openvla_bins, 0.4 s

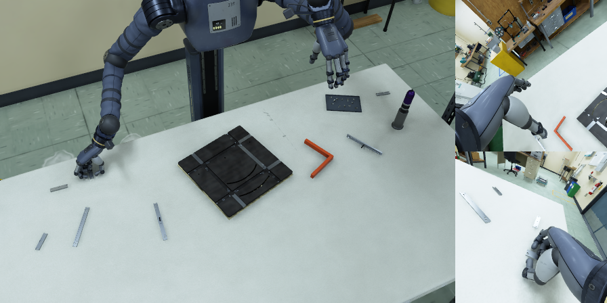R -512 98 1706, 5 85 53, -94 22 -27, 13, tips 17 27 106, 18 67 107, 6 44 75, -10 40 67, -21 39 60. L 277 -232 1322, 0 64 77, -40 -70 59, 96, tips 15 12 123, 21 -106 124, 4 -106 125, -13 -107 122, -28 -104 102. Base. Camera 1369, 0 -64 -77

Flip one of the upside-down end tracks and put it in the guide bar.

128 129 128 128 128 130 22 128 129 128 128 126 127 128 128 128 128 128 128 128 128 127 128 128 128 128 128 128 255 128 128 128 128 128 128 128 128 128 128 128 128 128 128 128 128 128 128
